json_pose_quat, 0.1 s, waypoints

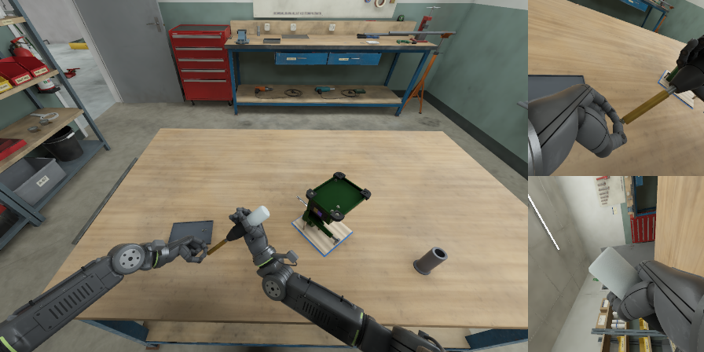R 454 69 229, 16 64 75, 97 3 -23, 0, tips 15 43 98, 17 45 104, 4 35 100, -11 40 102, -24 56 92. L 409 169 84, -20 -83 -53, -95 4 31, 0, tips 15 -33 90, 16 -44 91, 6 -37 54, -8 -36 48, -18 -34 44. Base. Camera 135 2 670, 72 0 -69, 0 -100 0
{"right": {"position": [0.454, 0.069, 0.229], "rotation": [0.698, -0.310, -0.166, -0.624], "gripper": 0.000, "thumb": [0.015, 0.043, 0.098], "index": [0.017, 0.045, 0.104], "middle": [0.004, 0.035, 0.100], "ring": [-0.011, 0.040, 0.102], "little": [-0.024, 0.056, 0.092]}, "left": {"position": [0.409, 0.169, 0.084], "rotation": [0.432, 0.655, -0.578, 0.225], "gripper": 0.000, "thumb": [0.015, -0.033, 0.090], "index": [0.016, -0.044, 0.091], "middle": [0.006, -0.037, 0.054], "ring": [-0.008, -0.036, 0.048], "little": [-0.018, -0.034, 0.044]}, "base": [0.000, 0.000, 0.000]}

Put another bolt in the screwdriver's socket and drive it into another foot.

{"right": {"position": [0.453, 0.069, 0.230], "thumb": [0.022, 0.068, 0.080], "index": [0.016, 0.017, 0.087], "middle": [0.004, 0.035, 0.099], "ring": [-0.010, 0.039, 0.102], "little": [-0.024, 0.055, 0.092]}, "left": {"position": [0.408, 0.170, 0.084], "rotation": [0.432, 0.654, -0.577, 0.229], "thumb": [0.016, -0.037, 0.088], "index": [0.016, -0.042, 0.089], "middle": [0.005, -0.037, 0.054], "ring": [-0.009, -0.036, 0.048]}, "base": [0.000, 0.001, 0.000]}
